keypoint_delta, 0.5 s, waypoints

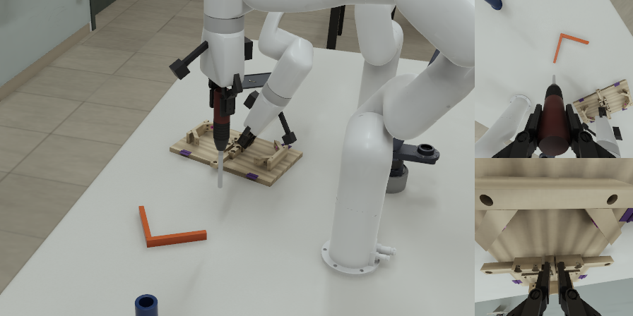R 60 834 1509, -42 90 16, -49 -8 -87, 11. L -8 561 1166, 1 100 0, -50 0 87, 34. Camera 896, 2 51 86, 100 -4 0

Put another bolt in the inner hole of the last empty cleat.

R492472528495495509487491516 L500499500517500470483500529
